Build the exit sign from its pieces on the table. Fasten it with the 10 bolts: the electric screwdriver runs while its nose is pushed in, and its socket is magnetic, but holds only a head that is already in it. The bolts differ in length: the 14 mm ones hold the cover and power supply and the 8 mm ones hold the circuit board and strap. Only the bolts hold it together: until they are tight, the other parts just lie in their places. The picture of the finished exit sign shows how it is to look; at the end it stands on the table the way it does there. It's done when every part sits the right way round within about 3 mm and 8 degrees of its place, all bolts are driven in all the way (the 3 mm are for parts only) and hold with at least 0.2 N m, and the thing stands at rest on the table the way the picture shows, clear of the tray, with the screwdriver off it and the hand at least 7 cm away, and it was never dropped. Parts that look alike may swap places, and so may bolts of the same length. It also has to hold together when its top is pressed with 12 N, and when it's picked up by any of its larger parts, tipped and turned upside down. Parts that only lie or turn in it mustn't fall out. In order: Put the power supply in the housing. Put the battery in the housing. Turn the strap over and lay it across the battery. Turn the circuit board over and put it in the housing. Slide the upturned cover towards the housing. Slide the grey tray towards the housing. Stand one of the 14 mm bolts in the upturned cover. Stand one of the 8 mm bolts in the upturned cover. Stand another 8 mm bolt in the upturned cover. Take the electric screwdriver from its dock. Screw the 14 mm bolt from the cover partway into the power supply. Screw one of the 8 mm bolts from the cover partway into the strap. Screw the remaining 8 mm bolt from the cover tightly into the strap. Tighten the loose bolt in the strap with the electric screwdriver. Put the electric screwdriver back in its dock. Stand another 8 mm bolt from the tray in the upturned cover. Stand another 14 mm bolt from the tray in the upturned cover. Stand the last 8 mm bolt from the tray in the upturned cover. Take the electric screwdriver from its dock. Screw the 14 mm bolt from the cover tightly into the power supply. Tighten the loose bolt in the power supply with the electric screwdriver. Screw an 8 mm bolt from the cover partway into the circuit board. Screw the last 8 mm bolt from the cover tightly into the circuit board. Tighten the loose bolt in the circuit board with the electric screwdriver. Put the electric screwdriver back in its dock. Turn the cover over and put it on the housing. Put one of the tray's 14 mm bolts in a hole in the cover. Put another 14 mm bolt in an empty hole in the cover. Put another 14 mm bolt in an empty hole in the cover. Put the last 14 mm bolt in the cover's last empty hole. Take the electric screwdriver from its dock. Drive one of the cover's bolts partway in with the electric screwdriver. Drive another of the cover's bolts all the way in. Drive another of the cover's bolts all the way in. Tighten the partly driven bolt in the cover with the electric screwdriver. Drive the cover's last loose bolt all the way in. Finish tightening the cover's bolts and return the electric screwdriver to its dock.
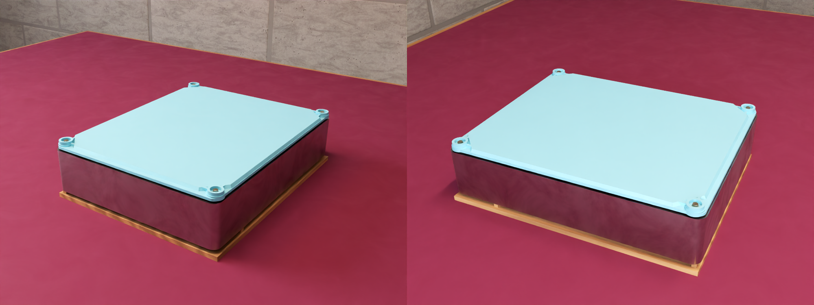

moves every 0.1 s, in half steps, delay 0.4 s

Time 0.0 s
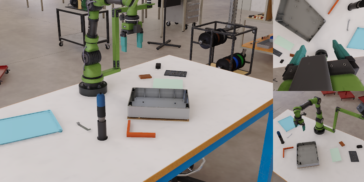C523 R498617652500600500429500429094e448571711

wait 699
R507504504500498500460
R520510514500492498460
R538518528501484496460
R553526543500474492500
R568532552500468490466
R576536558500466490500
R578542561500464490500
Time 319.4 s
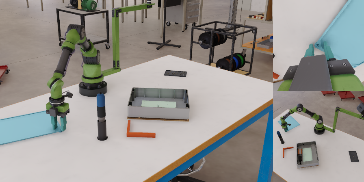C523 R414700600499600500405499531036e430598661

hold
hold
R500502500500500500497
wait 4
R500502502500500500497
hold
R500502500500500498497
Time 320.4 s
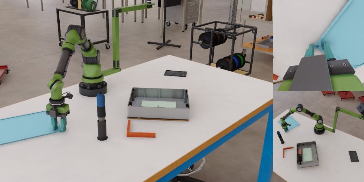C523 R414701600499600500405499532033e430599661

hold
R498502500500500500497
hold
R498502500500500500497
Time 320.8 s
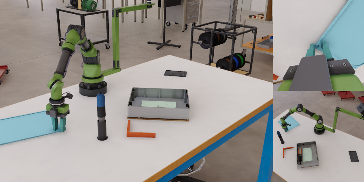C523 R414701600499600500405499531027e430599661

hold
R498502500500500500497
hold
hold
R498502500500502500497
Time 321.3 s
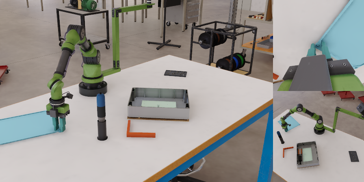C523 R414701600500600500405500531024e429599661

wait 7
R499500502
R501498504
R504496509500498500497
R512496518500494500497
R519494526500490500500
R522496534500488500500
R525496537500486500500
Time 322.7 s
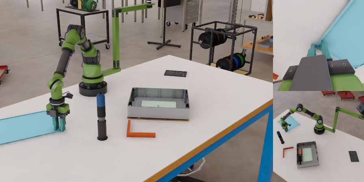C523 R414701600500600500405500531023e430598662

R530498538500486500500
R532498538500486500500
R530498540500488500500
R530498540501488498500
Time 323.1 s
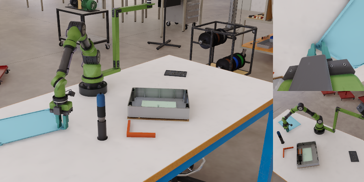C523 R418700607500600500403500523023e431593666

R532498538502488500500
R535498535500488500500
R537498534500490498500
R537498532502490500500
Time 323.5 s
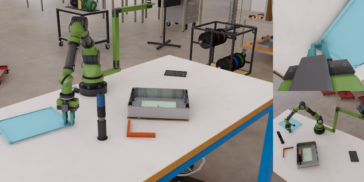C523 R424700615500600499401500513023e434588671

R538500530502490500500
R538498528500492500500
R541498527500494500500
R542498523500496500500
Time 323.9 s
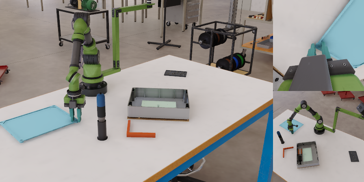C523 R432700623500600500400500505023e437585676

R545498518500496500500
R546498512
R547500505
R546502501
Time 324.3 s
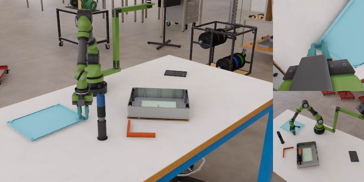C523 R441700629500600500400500499023e440582679

R547500497
R548500493500502498500
R545500489500506498500
R544502485500508500500
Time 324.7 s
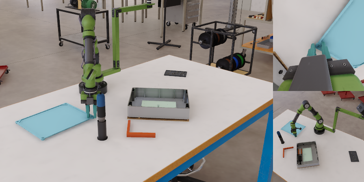C523 R450700631499600500400499498023e445582680

R540500480500508500500
R539500474500508498500
R536500471500510498500
R535500467500510500500
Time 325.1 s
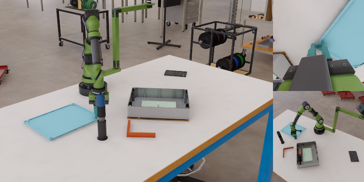C523 R460700629500600500400500501023e450584678

R531498466500510500500
R527498467500510500500
R521498468498510500500
R514500474498506500500
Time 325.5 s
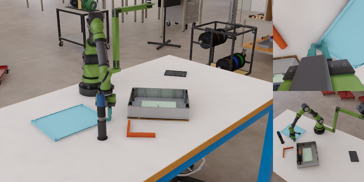C523 R469700623500600500400500509023e454587675

R508502484500504500500
R504502493
hold
hold
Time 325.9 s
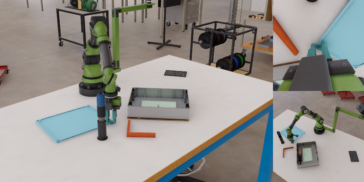C523 R474700616499600500401500516023e457591671

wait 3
R502502500500500498514
R502502500500500498513
R500500500
R500500500500500500500
hold
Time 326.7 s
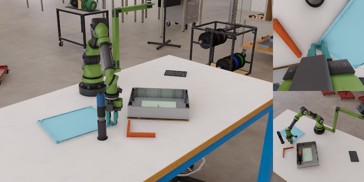C523 R475700615499600500402499517023e458592670

hold
hold
hold
hold
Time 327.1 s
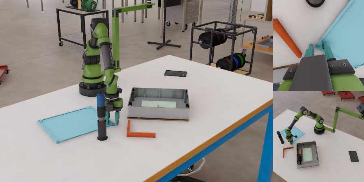C523 R475701615500600500402500517036e458592670

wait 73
R500494500
R500484500
R500468498500500500474
R501446498
R504428501
R512412507500496500500
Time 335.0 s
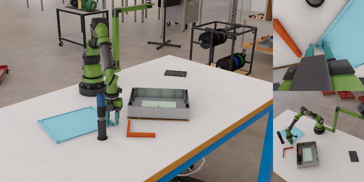C523 R475699615500600500402500518036e457591671

R529422518500492500500
R559458531500486500500
R584488542500480500500
R595500543500476500500
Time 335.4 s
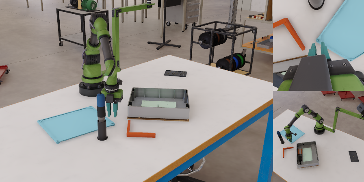C523 R476684615500600500401500517010e455585678

R595500543500476500500e526506504
R593500544500478500500
R593498544500478500500
R593500546500478500500
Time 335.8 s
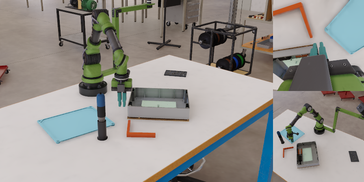C523 R492679623500600499400500503010e460583683

R592500550502478500500
R590496550502478500500
R587494553500476500500
R582498559500476500500
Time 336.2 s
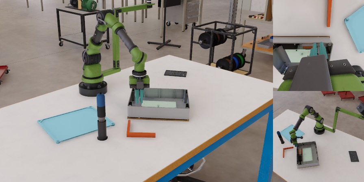C523 R512679633500600499401500486010e466585684

R576502568500478500500
R570502578500478498500
R566502585500478498500
R565504589500478500500
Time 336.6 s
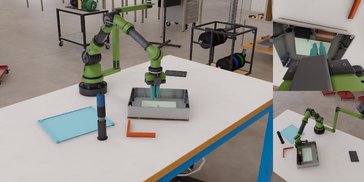C523 R531678645499600500405499469010e475588687

R561504590500480500500
R556502587500480500500
R551500586500478500500
R552498588502478500500
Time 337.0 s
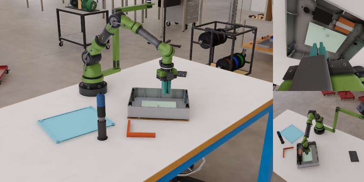C523 R546678663500600500411500453010e481589692

R550498589502480500500
R548500589500480498500
R542500591500480498500
R536498592500480500500
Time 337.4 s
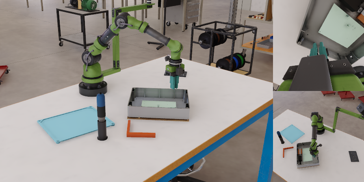C523 R558679682500600500420500440010e488592698

R531500593500478500500
R524500599500478500500
R516500603500480500500
R509498605500482500500e512508534
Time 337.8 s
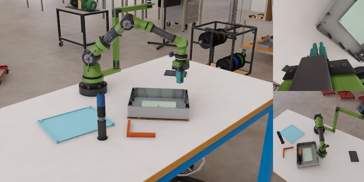C523 R567678702500600500430500429010e494595705

R503500606500480500500
R497502608502480500500
R493500607502482500500
R492498603500482500500
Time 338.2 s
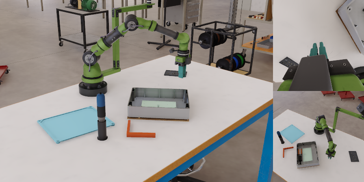C523 R571678724500600499442499419010e498597714

R494498602500480500500
R496500602500480500500
R496500602500480500500
R498500603502480500500
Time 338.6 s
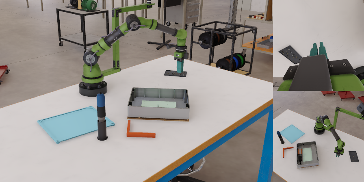C523 R570678747500600500454500411010e499599723

R498504603502482500500e517538545
R495514598500482498500e521548538
R494534579500486498500e523552525
R497558546500492500500e524550507
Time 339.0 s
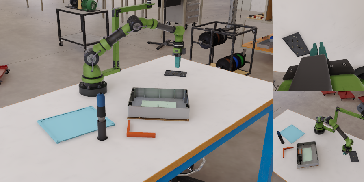C523 R569678769500600500468500405010e502604734

R500568516
R501556504
R500534502502500500500
R500514500
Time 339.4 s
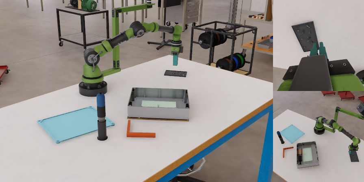C523 R568685786500600499478499403010e507615740

hold
hold
hold
hold
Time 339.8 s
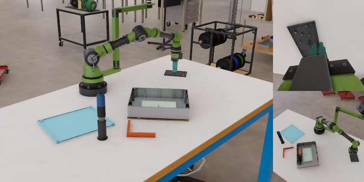C523 R568694787500600500478500402010e508618740

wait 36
R500502500
R500510500
R500520500
R500524502
R500522502
R500512502
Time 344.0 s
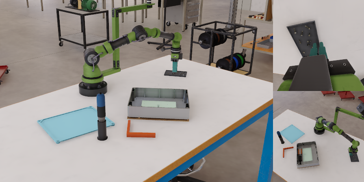C523 R568694787500600500478500402010e508619740

hold
hold
hold
hold
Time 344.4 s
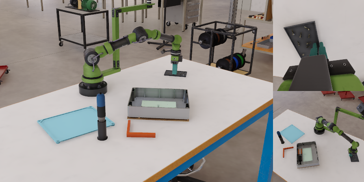C523 R568699787500600500478500402010e509621740

hold
R500502500
R500504500
R500506500
R500508498
R500508498
R501506498
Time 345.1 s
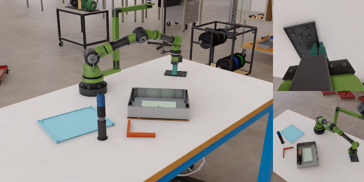C523 R568699787500600500478500402010e509621740

R501506498
R500506498
R498506500
R500506500
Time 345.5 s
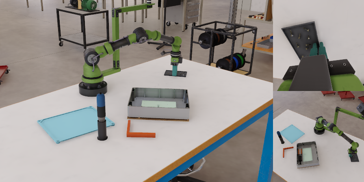C523 R568700787500600500478500402010e510621740

R502506500
R500500500
hold
hold
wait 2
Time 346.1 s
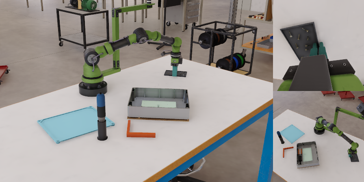C523 R568701786500600500478500402010e510622740

hold
hold
R500500500500500500497
hold
hold
R502500500500500500497
hold
R502500500500500500497
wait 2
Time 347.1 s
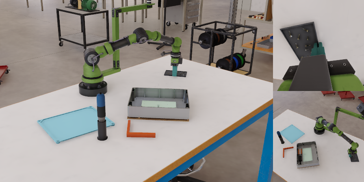C523 R568701786500600500478500402003e510622740

R502500500500500500504
hold
hold
hold
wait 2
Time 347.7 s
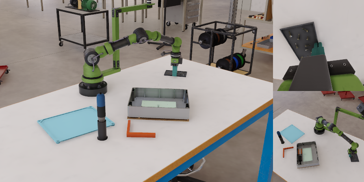C523 R568701786500600500478500403003e510622740

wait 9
R500500498
R498500490
R493500481
R488500468
R485500456
R486500452
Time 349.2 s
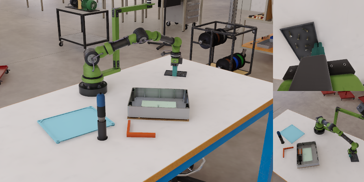C523 R568701786500600500478500403003e510621739

R486500452
R486500452
R486500450
R486500450496502501500
